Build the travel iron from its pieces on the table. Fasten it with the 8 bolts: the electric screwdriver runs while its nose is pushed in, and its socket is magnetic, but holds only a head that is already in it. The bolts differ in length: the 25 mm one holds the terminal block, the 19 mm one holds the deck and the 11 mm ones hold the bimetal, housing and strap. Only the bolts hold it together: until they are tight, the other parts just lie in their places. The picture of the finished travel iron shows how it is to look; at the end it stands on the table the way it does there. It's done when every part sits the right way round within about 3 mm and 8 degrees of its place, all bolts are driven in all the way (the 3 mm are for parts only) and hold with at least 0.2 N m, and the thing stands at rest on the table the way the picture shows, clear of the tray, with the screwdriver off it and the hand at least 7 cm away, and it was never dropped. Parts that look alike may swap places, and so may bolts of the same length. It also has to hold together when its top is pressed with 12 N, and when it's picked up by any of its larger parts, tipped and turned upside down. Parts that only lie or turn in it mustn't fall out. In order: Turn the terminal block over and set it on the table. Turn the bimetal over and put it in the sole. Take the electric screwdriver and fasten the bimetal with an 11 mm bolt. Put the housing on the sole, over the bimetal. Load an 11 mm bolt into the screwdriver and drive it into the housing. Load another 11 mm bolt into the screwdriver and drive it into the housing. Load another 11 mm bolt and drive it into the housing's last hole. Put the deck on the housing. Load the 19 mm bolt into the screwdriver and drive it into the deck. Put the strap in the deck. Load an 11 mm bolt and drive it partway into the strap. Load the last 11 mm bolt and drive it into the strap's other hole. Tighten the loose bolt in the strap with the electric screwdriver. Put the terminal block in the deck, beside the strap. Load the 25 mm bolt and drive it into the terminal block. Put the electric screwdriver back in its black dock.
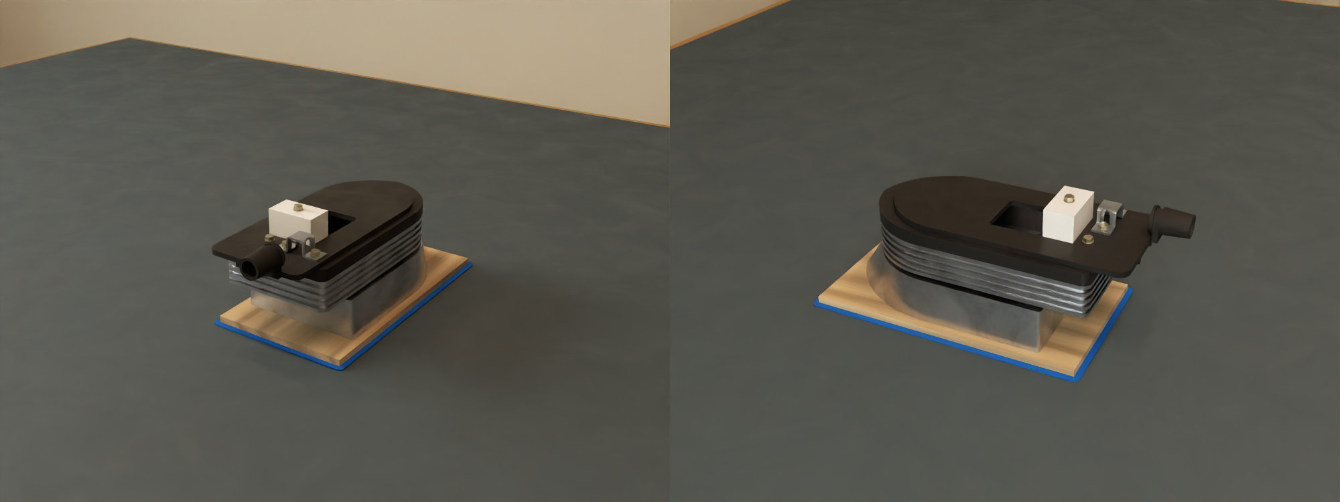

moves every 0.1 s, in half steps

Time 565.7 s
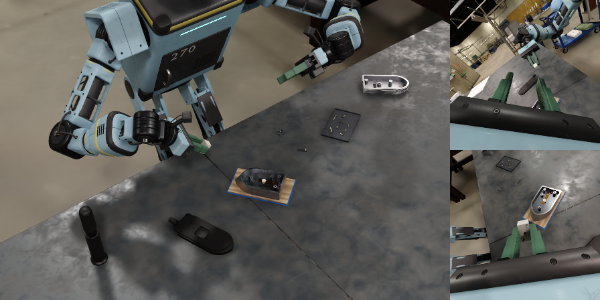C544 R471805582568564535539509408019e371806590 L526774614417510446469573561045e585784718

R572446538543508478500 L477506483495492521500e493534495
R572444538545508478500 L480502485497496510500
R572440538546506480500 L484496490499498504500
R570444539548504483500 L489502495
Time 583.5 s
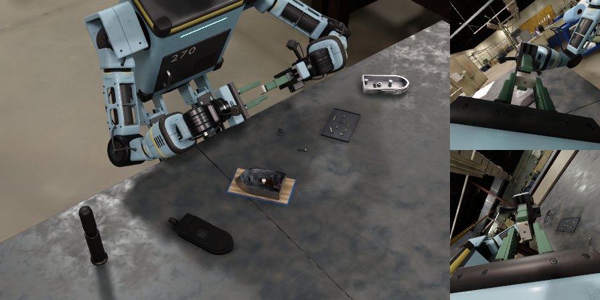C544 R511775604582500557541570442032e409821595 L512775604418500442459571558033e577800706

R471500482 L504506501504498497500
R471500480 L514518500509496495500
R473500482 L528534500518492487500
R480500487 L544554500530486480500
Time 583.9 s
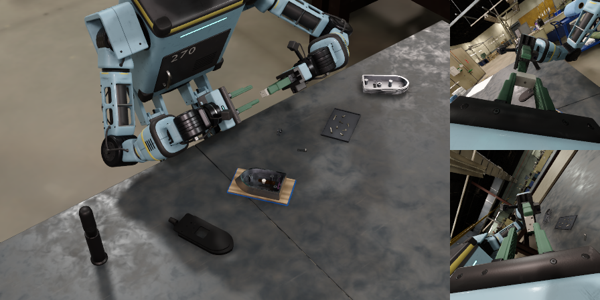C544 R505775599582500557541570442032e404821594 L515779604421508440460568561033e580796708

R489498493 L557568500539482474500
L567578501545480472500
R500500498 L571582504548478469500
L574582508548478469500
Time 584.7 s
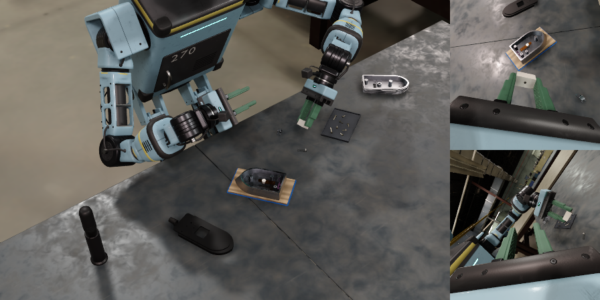C544 R504775598582500557541570442032e403821594 L545814607459577451459532585033e587776708

L574576512548478469500
L574576512550478469500
L571574514548480469500
L562570514543482472500
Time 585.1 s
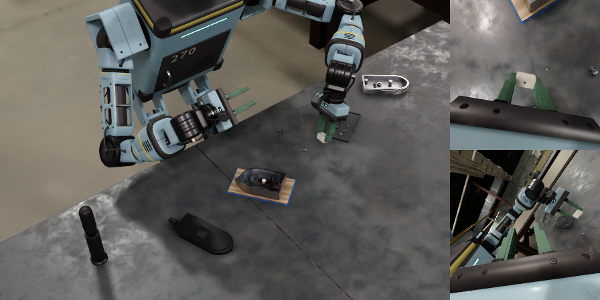C544 R504775598582500557541570442032e403821594 L562831610485597480450510586033e585774697

L552566511535484477500e478500446
L535560507524490483500
L519550503513494490500
L506542503505498495500
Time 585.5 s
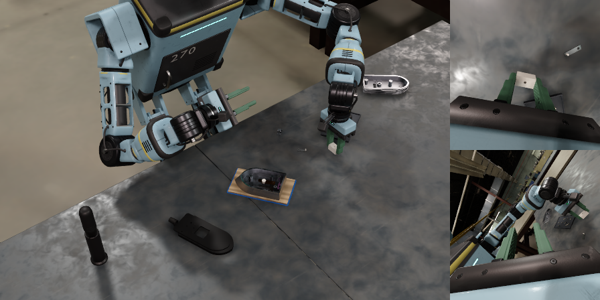C544 R504775598582500557541571442032e403821594 L570844612499600499443500582033e581776688

L502528502502500498500
L498518500
L498508498
hold
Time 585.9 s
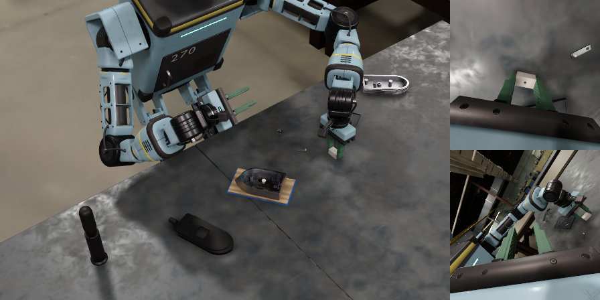C544 R504775598582500557541570442032e403821594 L570848612500600500443500582033e580777687

L498504498
hold
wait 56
L500504500498500502514
L500504500498500502511
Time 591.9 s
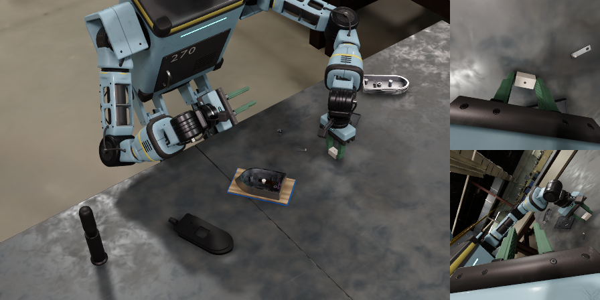C544 R504775598582500557541570442032e403821594 L570849612499600499443500582046e580778687

L500502500500500500500
hold
L500496498
L500490500
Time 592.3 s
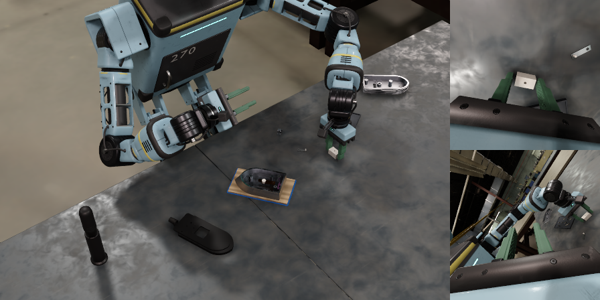C544 R504775598582500557541570442032e403821594 L570848612500600500443500582044e580778687

L498478500
L498466500500504500500
L494464501500514500500
L488470502500528500500
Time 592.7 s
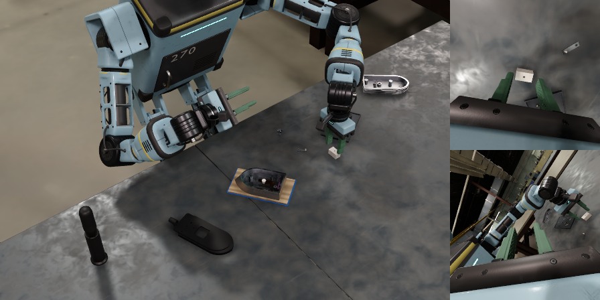C544 R504775598582500557541570442032e403821594 L569842612500600499449500586044e581775688

L484480504500542500500e504484501
L480490505500552500500
L478498505500560500503
L478502505500562500500
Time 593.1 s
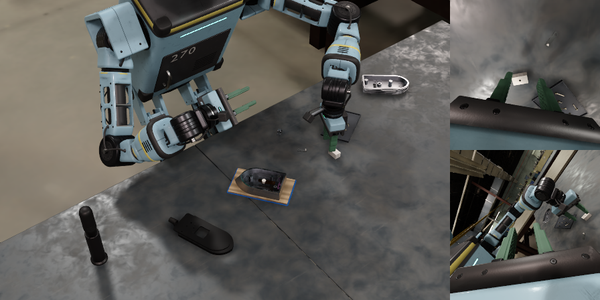C544 R504775598582500557541570442032e403821594 L565839613500600499489501599047e582773688

L478502505500562502494
L479500507502562502500e499492496
L477500507500564500500
L477500505500564500500
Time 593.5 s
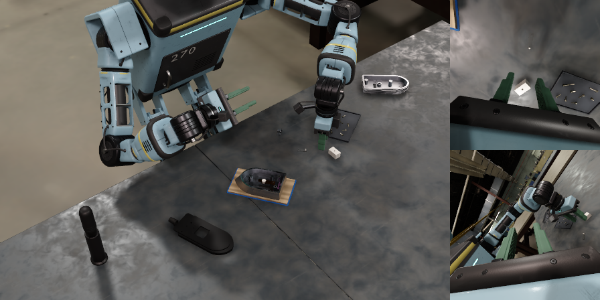C544 R504775598582500557541570442032e403820594 L560840614499600499537501593042e582772688

L477502505500562500500
L478502503500562500500
L477502505500562500500e499492494
L477500505500562500500
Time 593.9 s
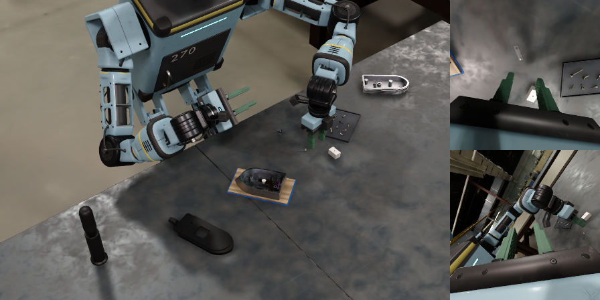C544 R504775598582500557541571442032e403821594 L555840615500600500576501565042e581772687

L477500505500564500500
L478500505500564500500
L478500505500562500500
L476500503502562500500
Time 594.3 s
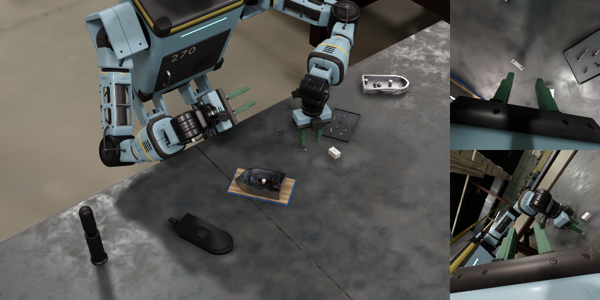C544 R504775598582500557541570442032e403821594 L550840617500600500597500522042e581771686

L478502503502560500500e497494490
L480508505500554502500
L484514504500544502500
L488520504500530500500
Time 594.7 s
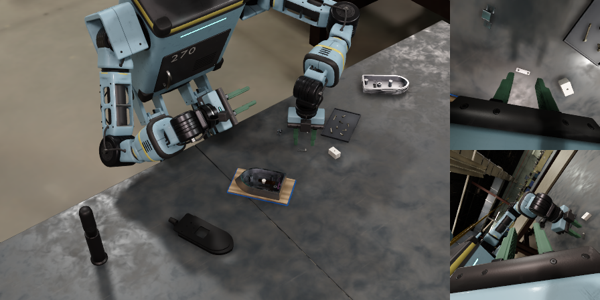C544 R504775598582500557541570442032e403821594 L546842617499600500599501485042e580771685

L494522503500518500500
L496518501
L498512500
hold
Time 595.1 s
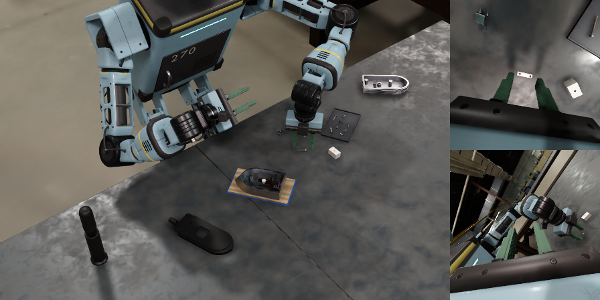C544 R504775598582500557541570442032e403821594 L545846618499600500598501479042e580773684

hold
L502500500
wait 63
L498504500
L498508502498502500500
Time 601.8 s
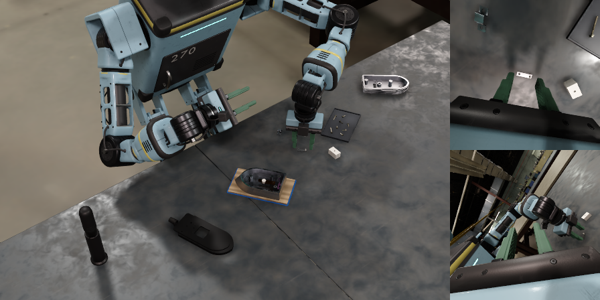C544 R504775598582500557541570442032e403821594 L545846618499600500598501480042e580774684

L498514502
L500516502
L498516500
L498512500
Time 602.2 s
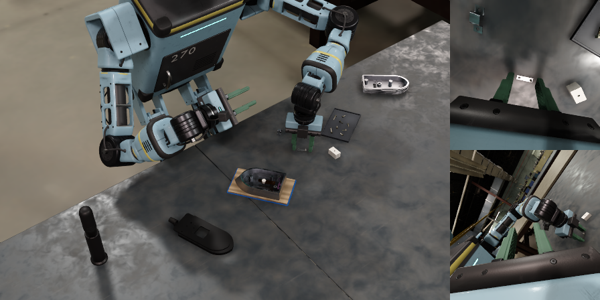C544 R504775598582500557541570442032e403821594 L545849618499600500598501479042e580775685

L500508500
hold
hold
L500502500500502500484
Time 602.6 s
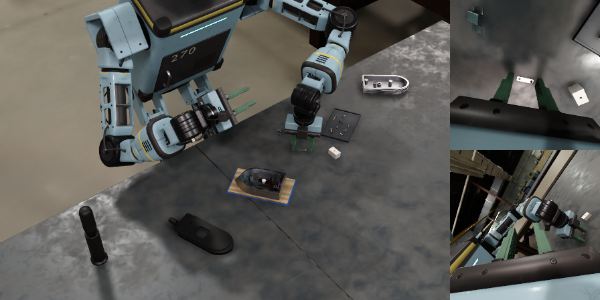C544 R504775598582500557541570442032e403821594 L545850618499600499598501479041e579776685

hold
L500502500500500500500
hold
hold
L500502500500500500493
L500502500500500500504
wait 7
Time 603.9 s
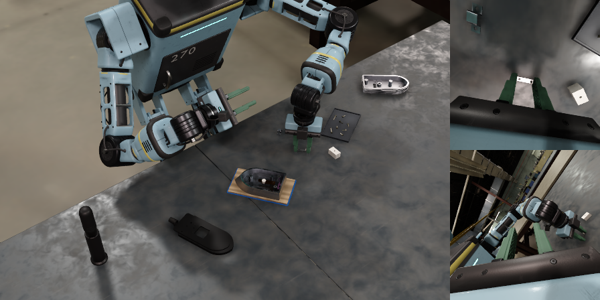C544 R504775598582500557541570442032e403821594 L545850618500600499598500478030e579776684

Le489574524
hold
hold
hold
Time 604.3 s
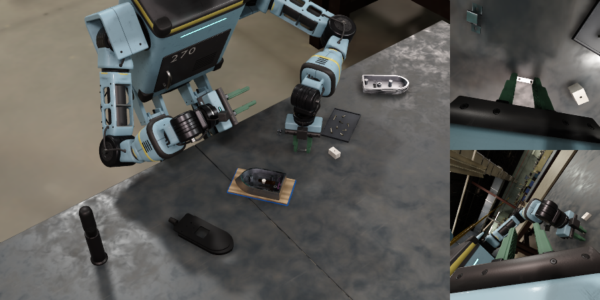C544 R504775598582500557541570442032e403821594 L545850618500600499598500478030e578785687

hold
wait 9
R500500500500500500485
R500500500505500503500 L500500500
R502500502509500507500 L500496500
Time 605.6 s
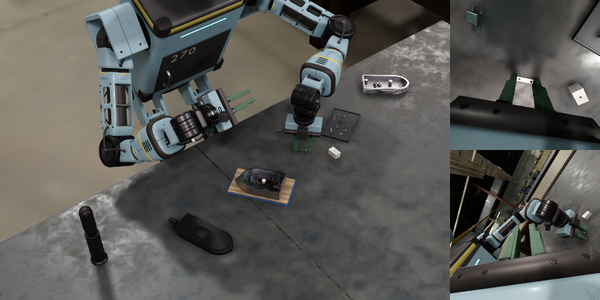C544 R504775598582500557539573444017e403821594 L545850618500600500598500478030e578785687

R503500504516500512500 L500484500
R505500503525500517500 L500470500498500502500
R507500505533500522500 L496456499495502509500
R507502505538500527500 L492442497492502517500
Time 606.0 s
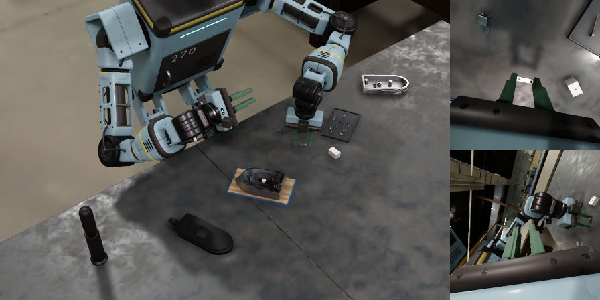C544 R505775599582500557527588460017e403820593 L544842618495600497597504477030e579783689

R507500505542500528500 L483432496486502530500
R509500507542500528500 L475428497480504543500
R509500507542500528500 L473424498474506548500
R509500505543500530500 L473420496471504551500e518500558
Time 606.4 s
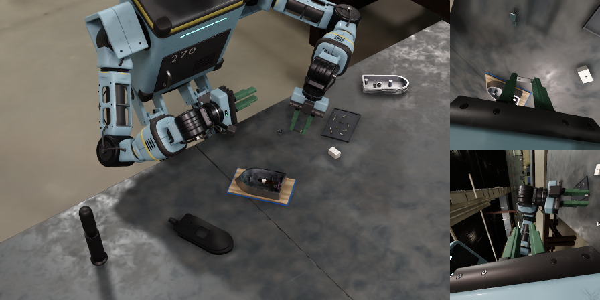C544 R507775601582500557506599492017e402818591 L539825617464591481591530471030e583781698

R507502507543500530500 L473418496471502551500
R507500505542500528500 L475418493469500551500
R509500505542500528500 L475416493469498551500
R509500505543500530500 L477414495466498549500
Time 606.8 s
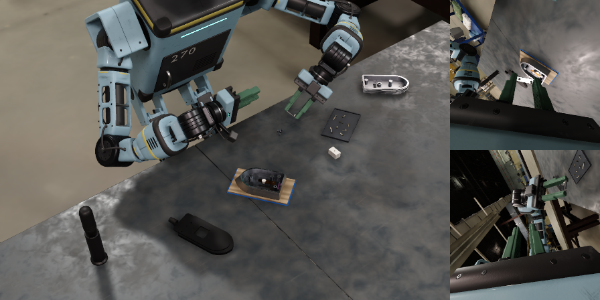C544 R509775602582500557483596524017e402817590 L534806616434565462575554461030e585784710

R509500507543500530500 L479408495464494549500
R509500507542500528500 L477404495465492551500e493526539
R511500509538500525500 L477404495467492553500
R514500510531500522500 L479406495469492551500
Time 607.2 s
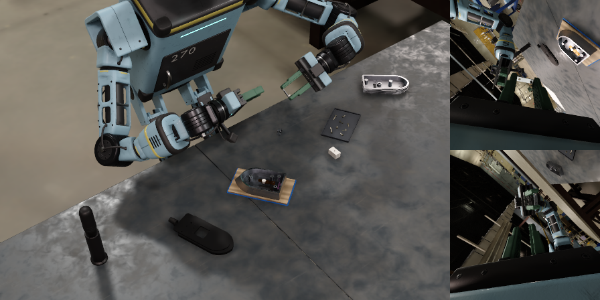C544 R511775604582500558464579550017e402815588 L529785615420524446555567449030e584790718

R518500514523500517500 L479424495476494544500
R522500515516500510500 L477444493483496535500
R520500513 L479466491489498522500
R513500508 L485484492495500511500
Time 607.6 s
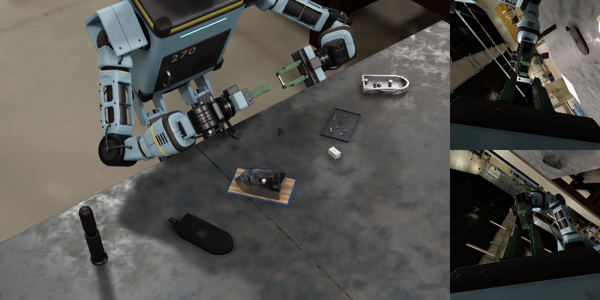C544 R515775607582500558459571558017e405814587 L525774613419500442541571442030e580798718

R507500505500500500500 L491496495
L495500497
hold
R500500500
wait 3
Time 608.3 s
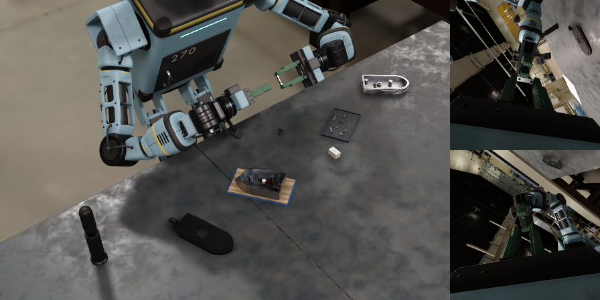C544 R516775607582500558459571558017e406814587 L524774613418499442540571442030e580798717

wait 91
R504500501
R509500505
R515498508500500502500
R520498511
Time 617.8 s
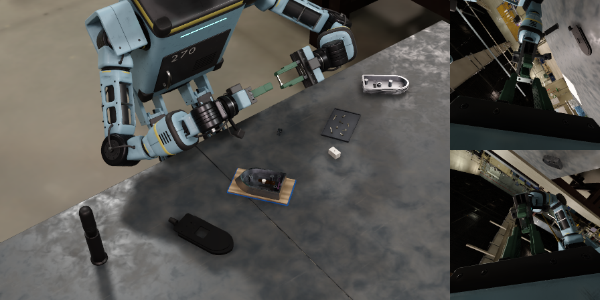C544 R518775608582501558459570558017e407814587 L524774613418499442540571442030e580798717

R522498513
R522500513500498502500
R520500511
R516500510
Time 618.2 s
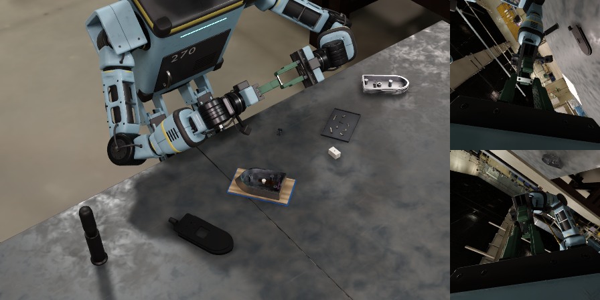C544 R522775611581501559457570557017e412813587 L524774613418499442540571442030e580798717

R514500510
R509500509
R507500505
hold
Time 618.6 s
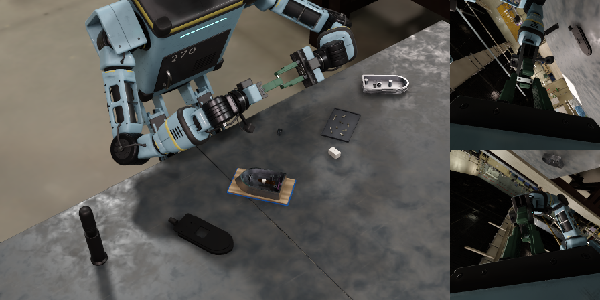C544 R525775613581501559457570557017e414813587 L524774613418499442540571442030e580798717

R502500502
R502500502500500500489
R500500500
hold
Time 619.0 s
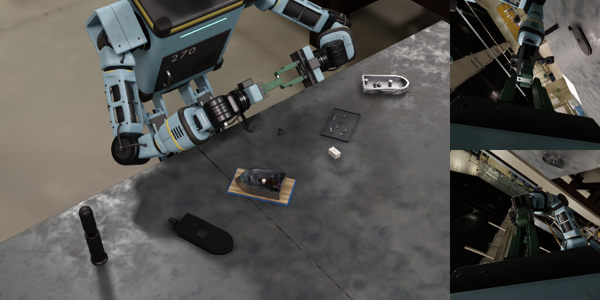C544 R525775613581501559457570557008e415813587 L524774613418499442540571442030e580798717

hold
hold
R500500500500500500497
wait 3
Re508512515
hold
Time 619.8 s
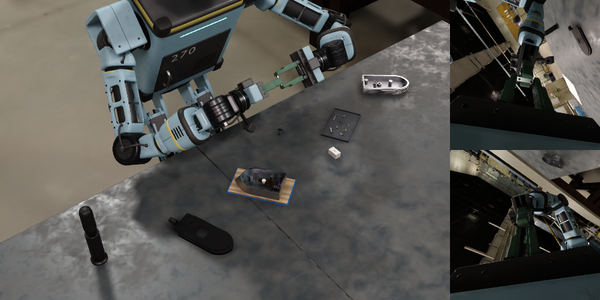C544 R525775613581501559457570557007e415814589 L524774613418499442540571442030e580798717

hold
hold
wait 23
L500500502500500500515
L500500502500500500512
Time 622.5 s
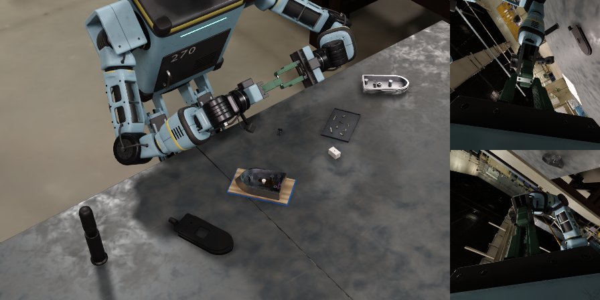C544 R525775613581501559457570557007e416815589 L524774613418499442540571442034e580798717

hold
hold
hold
L504500501
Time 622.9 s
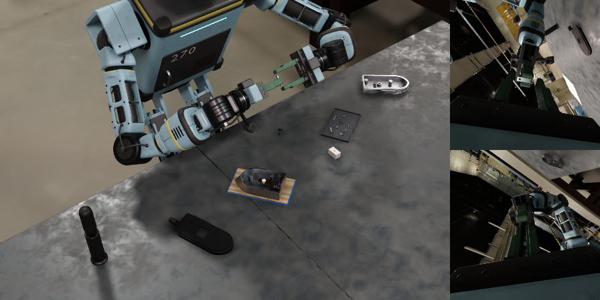C544 R525775613581501559457570557007e416815589 L524774613418499442540571442042e580798717

L511500507
L520502513
R500500500 L531504520502500498500e508486527
R499508496494502503500 L539510521507498493500
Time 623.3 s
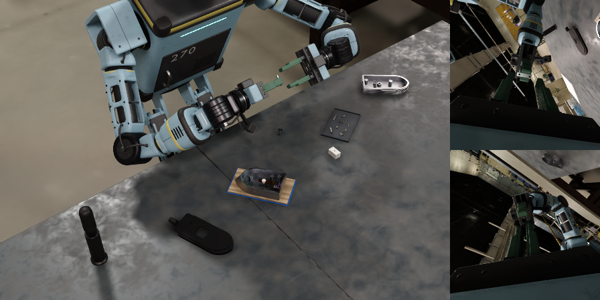C544 R525775613581502558457570557007e416815589 L530775616419501442542571443042e580797721

R499520490487502510500 L539520517516494486500
R499538480478500519500 L534534509525490478500
R500558468467500527500 L529544502534488471500
R498572460460502534500 L526552496540486468500
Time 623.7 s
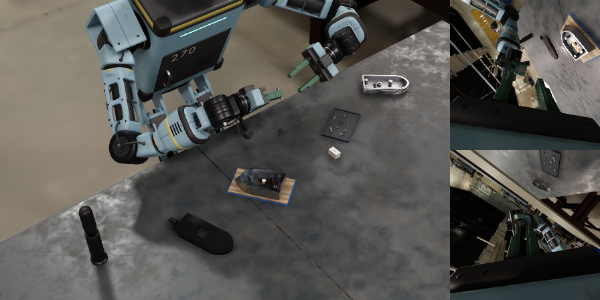C544 R525785607579526555446572543007e414809584 L537783618426528439558573463042e585787726

R496578454457504540500 L525554494542486466500
R493582450458506546500 L526554496541486464500
R489580451460506548500 L526552496541484464500
R489578451464508549500 L528552498544484466500
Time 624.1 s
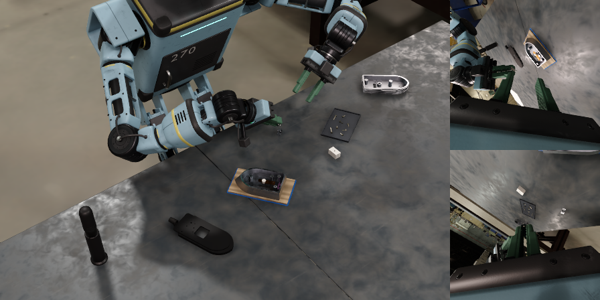C544 R523803597565566537424560524007e416798577 L542795617445564447578562493042e588778721

R489576451468510549500 L528550500544484466500
R487572453471510551500 L528550500541486464500e502470443
R486566458473512550500 L528550500541486464500
R486560459475514550500 L529548502544484466500
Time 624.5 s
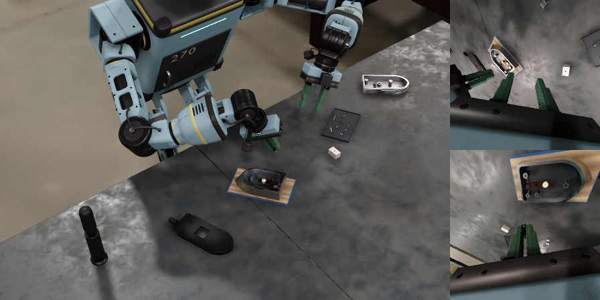C544 R520819587536592515408533521007e425790575 L549806617470590468591537519042e588772709

R487556461479516551500 L529544502544484466500
R487552467482516547500 L527542502540486466500
R490550475487514538500e553480515 L523536503534488471500
R494546483492510527500 L516526502525492478500
